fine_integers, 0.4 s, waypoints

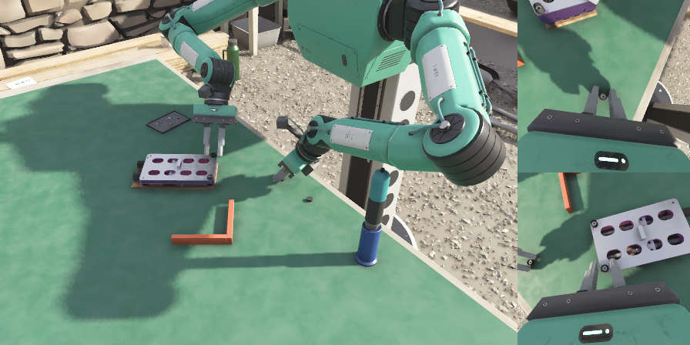R 459 -56 807, 38 44 -82, 76 -65 0, 24. L 349 96 776, 19 -54 -82, -94 -34 1, 20. Base. Camera 975 887 1527, -46 -66 -59, -82 57 0
45905,-5642,80689,-25218,-11648,-8030,2382,34884,9629,77598,22145,-15543,6844,2004,0,0,0

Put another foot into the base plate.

45907,-5643,80687,-25214,-11649,-8044,2381,34825,9687,77576,22144,-15530,6816,972,1,0,0
